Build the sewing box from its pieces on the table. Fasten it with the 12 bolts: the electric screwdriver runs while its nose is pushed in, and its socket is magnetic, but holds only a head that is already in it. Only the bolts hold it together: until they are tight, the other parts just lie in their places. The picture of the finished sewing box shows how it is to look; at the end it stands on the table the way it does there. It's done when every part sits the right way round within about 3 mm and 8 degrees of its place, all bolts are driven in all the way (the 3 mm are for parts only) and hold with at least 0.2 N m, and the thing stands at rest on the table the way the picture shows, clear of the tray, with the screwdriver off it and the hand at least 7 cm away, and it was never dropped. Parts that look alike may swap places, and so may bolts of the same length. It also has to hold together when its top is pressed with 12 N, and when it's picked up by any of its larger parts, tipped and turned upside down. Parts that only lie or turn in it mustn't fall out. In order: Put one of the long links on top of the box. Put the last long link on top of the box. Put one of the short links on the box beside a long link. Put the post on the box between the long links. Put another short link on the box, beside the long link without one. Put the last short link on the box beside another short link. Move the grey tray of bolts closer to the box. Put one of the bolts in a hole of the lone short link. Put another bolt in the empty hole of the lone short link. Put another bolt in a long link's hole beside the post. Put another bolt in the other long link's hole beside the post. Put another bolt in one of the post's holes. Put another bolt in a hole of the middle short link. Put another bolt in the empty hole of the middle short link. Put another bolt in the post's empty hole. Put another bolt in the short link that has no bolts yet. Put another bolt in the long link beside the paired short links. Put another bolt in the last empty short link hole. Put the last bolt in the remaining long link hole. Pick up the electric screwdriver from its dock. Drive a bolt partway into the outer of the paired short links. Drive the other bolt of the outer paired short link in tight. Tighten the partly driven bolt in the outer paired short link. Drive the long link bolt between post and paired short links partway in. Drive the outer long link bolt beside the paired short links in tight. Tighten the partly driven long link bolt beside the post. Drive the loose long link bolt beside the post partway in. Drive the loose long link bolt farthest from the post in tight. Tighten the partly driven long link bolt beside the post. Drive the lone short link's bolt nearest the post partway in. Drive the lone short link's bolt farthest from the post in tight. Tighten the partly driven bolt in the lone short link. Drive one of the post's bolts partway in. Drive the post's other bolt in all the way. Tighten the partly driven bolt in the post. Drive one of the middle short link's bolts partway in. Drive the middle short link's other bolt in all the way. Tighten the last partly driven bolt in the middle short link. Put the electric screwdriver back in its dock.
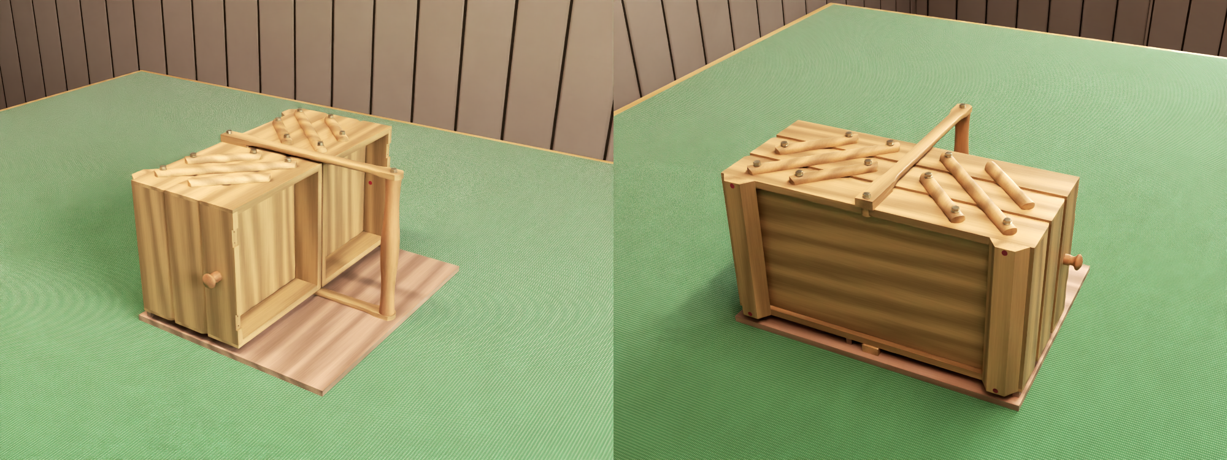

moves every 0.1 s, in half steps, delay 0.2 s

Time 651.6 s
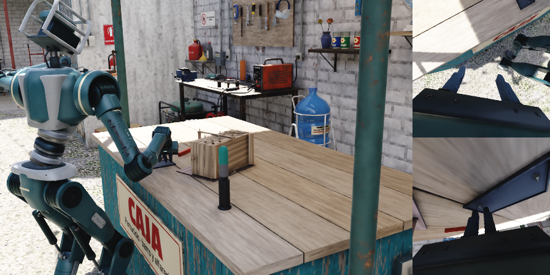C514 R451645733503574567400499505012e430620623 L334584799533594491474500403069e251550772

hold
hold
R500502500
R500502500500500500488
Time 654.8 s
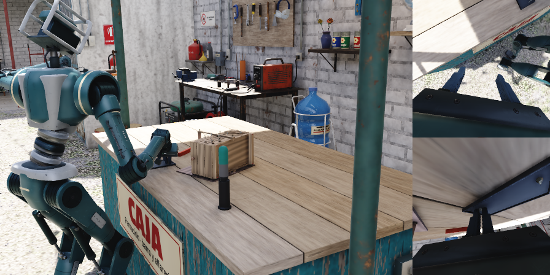C514 R450646734501574567400499503006e429621625 L334584799533594491474500403069e251550772

R490484519496482501500
R489482520496478501500
R487478522494474500500
R484478522494472500500
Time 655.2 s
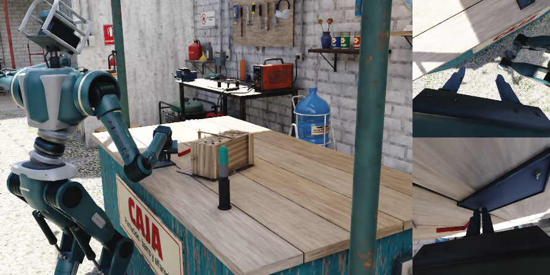C514 R449643737494576565400499492006e435620630 L334584798533594491474500403069e251550772

R483476523494470500500
R482474521493466498500
R482472521492462497500
R482470521492460497500
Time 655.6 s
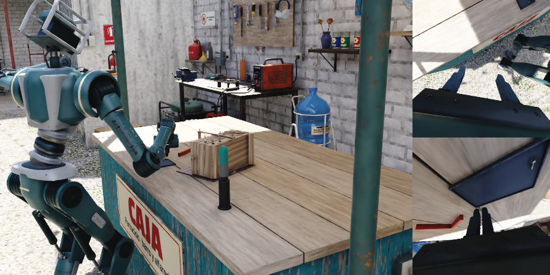C514 R445638742481578559404498472006e442617638 L334584799533594491474500403069e251550772

R482470521492458497500e543472555
R482468519493454495500
R485468513492450494500e540460558
R486468512491446492500e540454561
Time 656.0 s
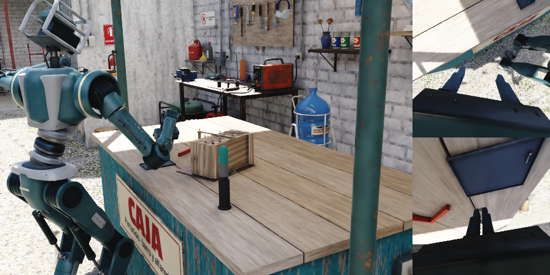C514 R441632747467582547417499445006e451612650 L334584798533594491474500403069e251550772

R489466509491442489500e538448565
R491464505492438488500e534446566
R496464501494432487500e531440563
R502462496494426484500e528434563
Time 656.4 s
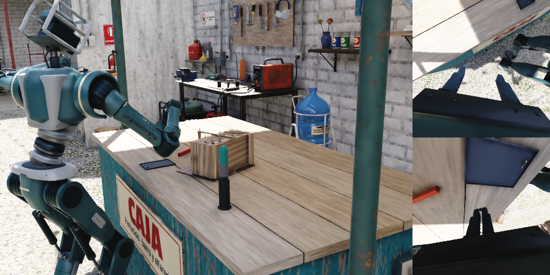C514 R437625749458587526446499416006e458601663 L335584799533594491474500403069e251550772

R509460492496418480500e524428558
R516458488500414479500e522424550
R525458483502412477500e523424536
R534458478506414476500e524428519
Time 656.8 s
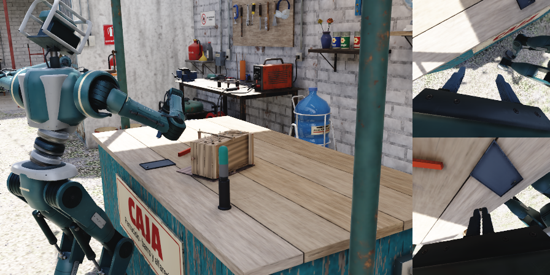C514 R437617748462593500498499400006e464587676 L335584799533594491474500403069e251550772

R539456474510416478500e525430502
R543452473513416481500e528430483
R546450471515420481500e529430467
R548448466518424484500e529430448
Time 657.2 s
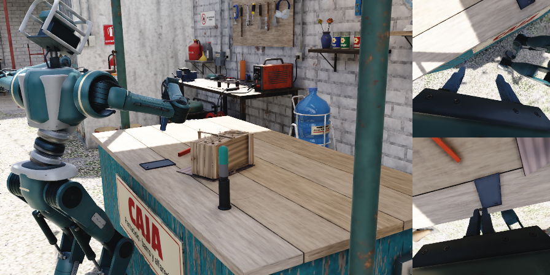C514 R444608742483598487557499418006e469572676 L334584799533594491474500403069e251550772

R548446461521428487500e527430431
R548446458521434490500e524434418
R543446458522438492500e517438413
R537446457522444494500e509444410 Le500502500
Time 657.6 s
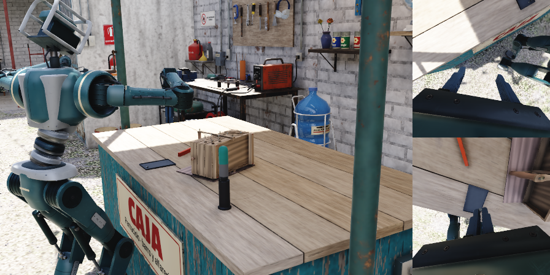C514 R453598734499600496591499459006e475557663 L335584799533594491474500403069e251550772

R533448455520448499500e503452410
R527452455518452500500e496466413
R521452460517456501500e493468422
R517458461515460502500e489480430
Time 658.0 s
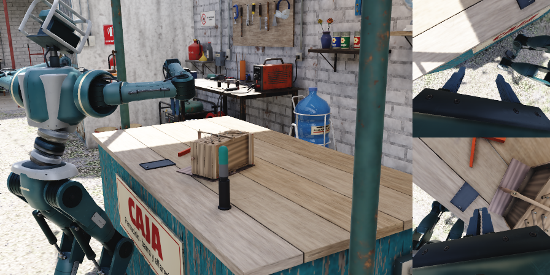C514 R461587724501599511600500497006e476547645 L334584799533594491474500403069e251549771

R514460464514464504500e487482440
R509468465511466504500
R506468468511468504500e487492455
R503472470508470503500
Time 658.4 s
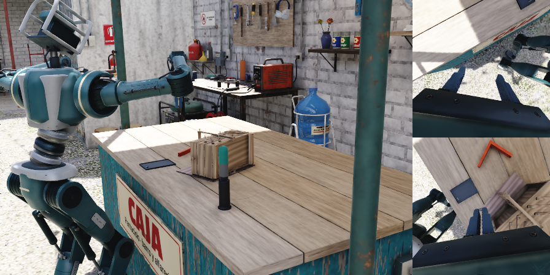C514 R465578715494597522597500525006e473544632 L334584798533594491475500403069e251551772

R502474472508474503500e490494467
R500480476507476505500
R499482480505480503500
R500486484504482502500e494498484
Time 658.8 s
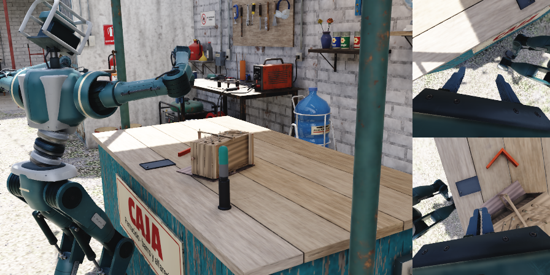C514 R466573709487595527589500545006e471543624 L335584799533594491474500403069e251550772

R499488487504486502500
R499490490503490503500
R499494493501492502500
hold
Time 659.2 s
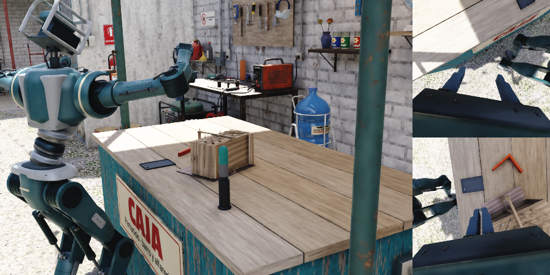C514 R466570706482594528583500555006e470543622 L334584798533594491474500403069e251550772

hold
hold
R500500500
hold
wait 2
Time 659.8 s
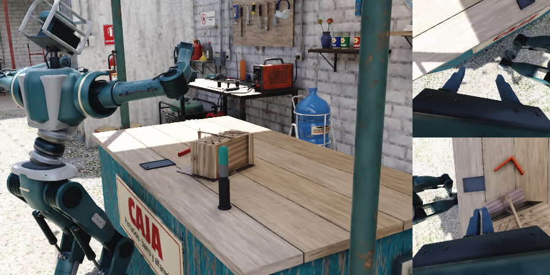C514 R466569705481594528582500557006e470543622 L334584799533594491474500403069e251550772

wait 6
R499494498
R500482497
R503474497501506502500
R507474496503520503500
R512486492504530502500
R516504488504534502500
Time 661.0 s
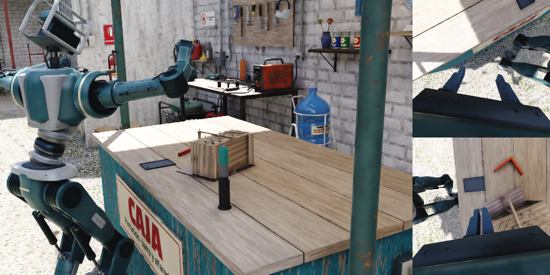C514 R466566705481594529584500555006e470543621 L334584799533594491474500403069e251550772

R519516489505536503500
R519522489507538502500
R518522490506538500500
R518524490506538500500
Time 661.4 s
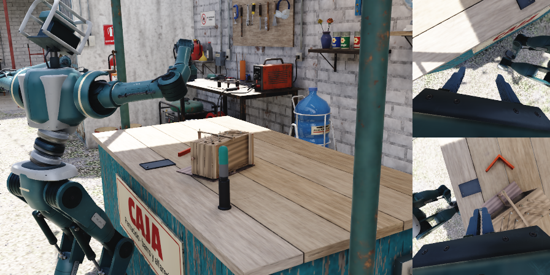C514 R469567703488592537595500532006e468547616 L334584799533594491474500403069e251550772

R522524492506538500500
R525524492506538500500
R529522493506538500500
R534522494506538500500
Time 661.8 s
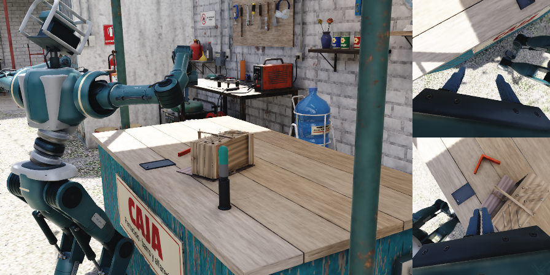C514 R473572701499591542600500504006e465551610 L334584799533594491474500403069e251550772

R539524493504538499500
R542524493506538498500
R543524494506538498500
R540522494506538498500
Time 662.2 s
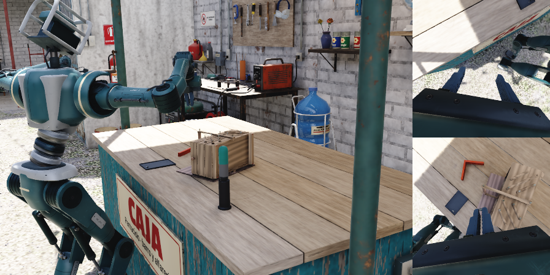C514 R480577700511589544597500477006e463554607 L334584799533594491474500403069e251550772

R537522494506538498500
R533520492505538496500
R530520489505538496500
R525520486505538496500
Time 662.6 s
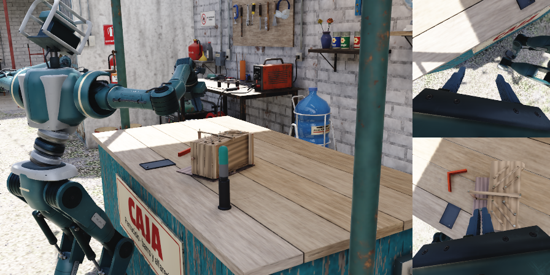C514 R488581699525587543587500451006e462555606 L334584799533594491474500403069e251550772

R521522484505536496500
R515522484505536496500
R508524482505538496500
R503524479503538495500
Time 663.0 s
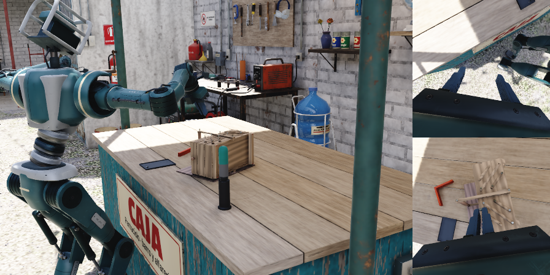C514 R493586697538585537571499429006e461556604 L334584798533594491474500403069e251550772

R497522476503538495500e499510498
R490522474502538496500 Le500496500
R486522472502538496500e500506500
R485520471503538495500 Le499492498
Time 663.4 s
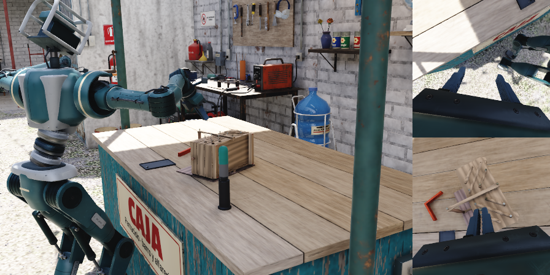C514 R494591693550582527548499412006e461557603 L334584798533594491475500403069e251551772

R485524471502538496500e504506505
R485520471500538494500 Le499492498
R484530469499536496500
R485534473500532494500
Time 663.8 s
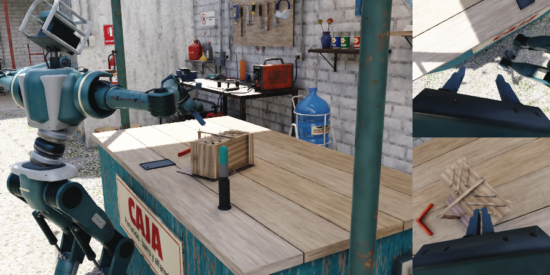C514 R491596687559580513523499403006e461557604 L334584798533594491474500403069e251551772

R489544478500526497500
R494538490
R499526496500504500500
R499512498
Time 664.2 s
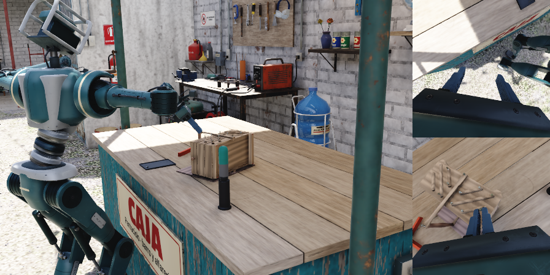C514 R488603682563578500502499400006e463556606 L334584799533594491474500403069e251550771

hold
hold
hold
hold
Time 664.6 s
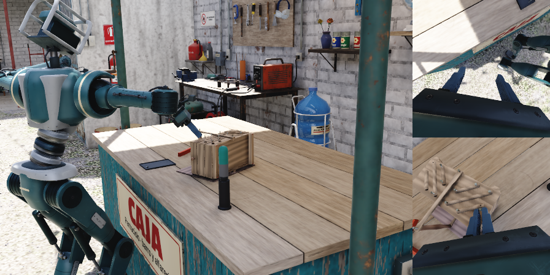C514 R488605682563578500501499400006e463556606 L334584799533594491474500403069e251550771

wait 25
R503502500
R507502502
R510504502
R511504501
R510504499
R511504498
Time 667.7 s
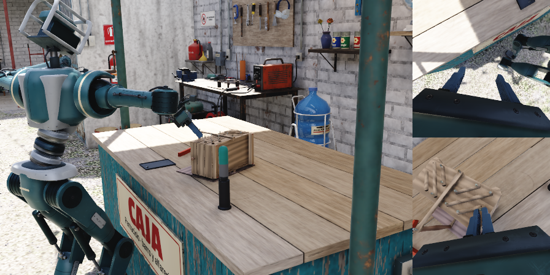C514 R489606682563578500501499400006e463556606 L334584799533594491474500403069e251550771

R510504499
R508506501
R504506502
R504506502
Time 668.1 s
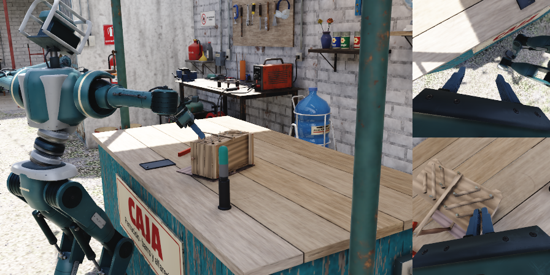C514 R492607682563578500501499400006e463556606 L334584798533594491474500403069e251550771

R501506502
R500508500
R500508500
R500500500
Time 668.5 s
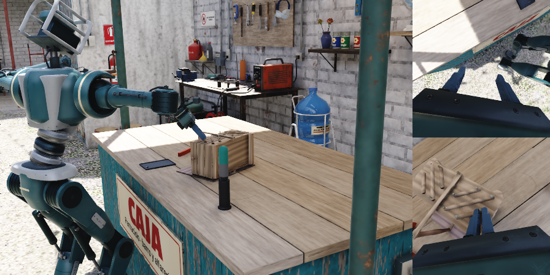C514 R492608683563578500501499400006e463556606 L334584799533594491474500403069e251550772

hold
hold
hold
hold
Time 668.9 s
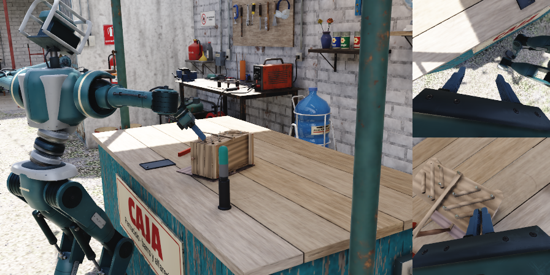C514 R492608683563578500501499400006e463556606 L335584799533594491474500403069e251550771

hold
hold
hold
hold
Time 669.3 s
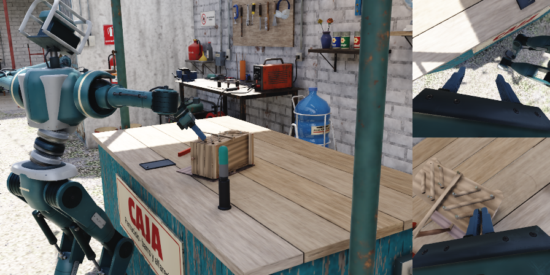C514 R492608683563578500501499400006e463556606 L334584799533594491474500403069e251550771

hold
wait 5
R500498500
R500496500
hold
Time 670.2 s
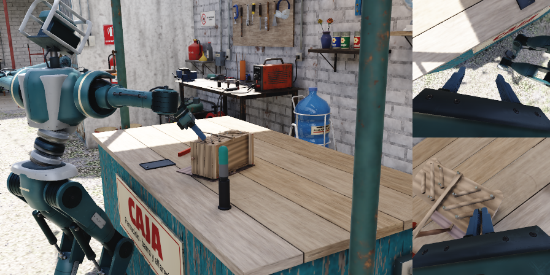C514 R492608683563578500501499400006e463556606 L334584799533594491474500403069e251550771

R499500498
hold
R500504500
R500506500
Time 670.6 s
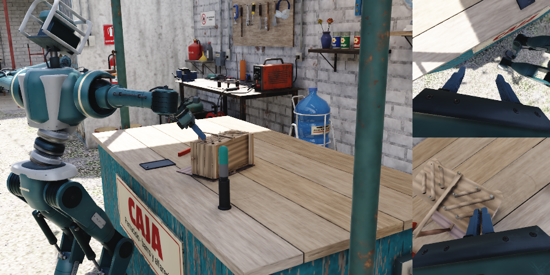C514 R492608682563578500501499400006e463556606 L334584799533594491474500403069e251550771

R500508500
R500508500
R500508500
R500506500
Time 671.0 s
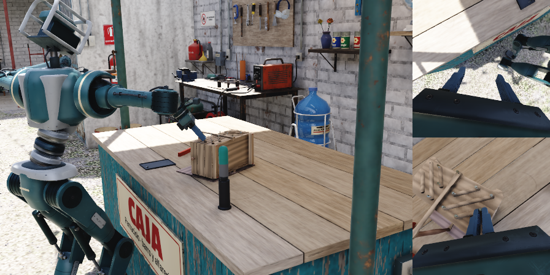C514 R492609682563578500501499400006e463556606 L334584798533594491474500403069e251550771

R500506500
hold
hold
hold
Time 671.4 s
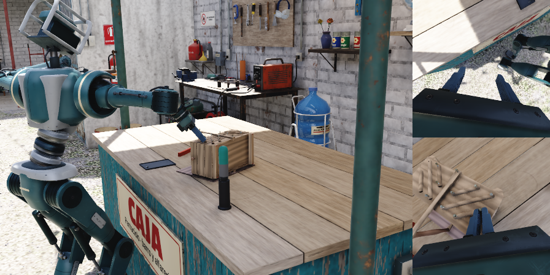C514 R492610682563578500501499400006e463556606 L334584799533594491474500403069e251550771

hold
hold
hold
hold
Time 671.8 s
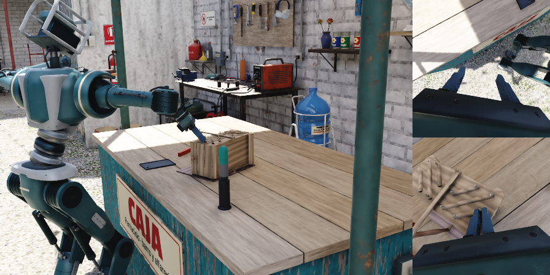C514 R492610682563578500501499400006e463556606 L334584799533594491474500403069e251550771

hold
hold
hold
hold
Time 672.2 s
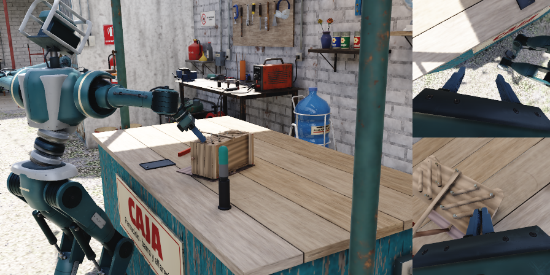C514 R492610682563578500501499400006e463556606 L334584799533594491474500403069e251550771

R500500500500500500514
R500500500500500500506
hold
hold
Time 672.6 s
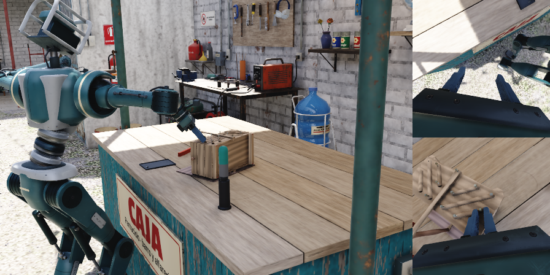C514 R492610682563578500501499400012e463556606 L334584799533594491474500403069e251550771

hold
hold
hold
hold
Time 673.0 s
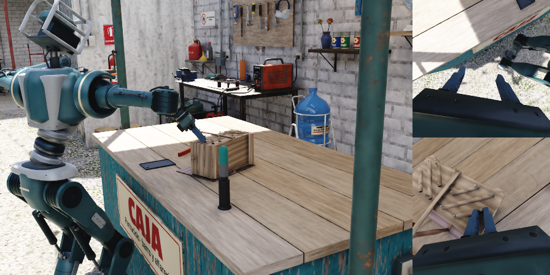C514 R492610682563578500501499400012e463556606 L334584799533594491474500403069e251550771

hold
hold
hold
hold
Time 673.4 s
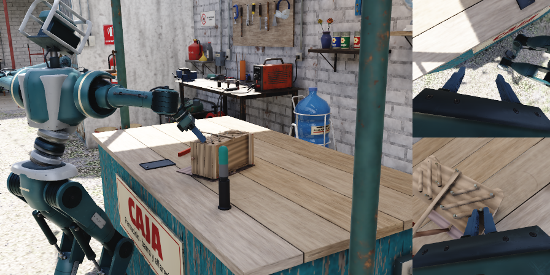C514 R492610682563578500501499400012e463556606 L334584799533594491474500403069e251550771

hold
hold
hold
hold
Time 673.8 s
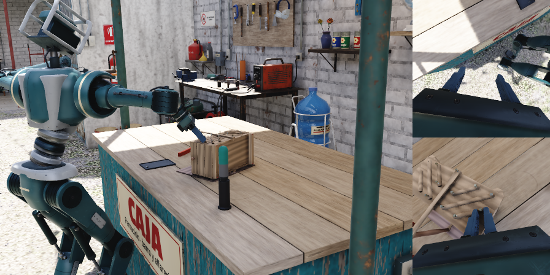C514 R492610682563578500501499400012e463556606 L334584799533594491474500403069e251550771

hold
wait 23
R497492500
R490480501
R478462506499502508500
